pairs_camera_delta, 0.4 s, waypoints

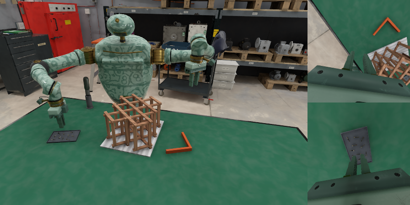R -483 117 935, -2 89 47, -11 -46 88, 13. L 216 -103 961, -2 88 47, -82 26 -51, 26. Base. Camera 628, 2 -88 -47

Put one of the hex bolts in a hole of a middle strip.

R: position x=+0 y=+0 z=+0 rotation rx=+0.0 ry=-0.1 rz=+0.0 | L: position x=-1 y=+0 z=+0 | base forward=+3 left=+11 turn_left=+0.1
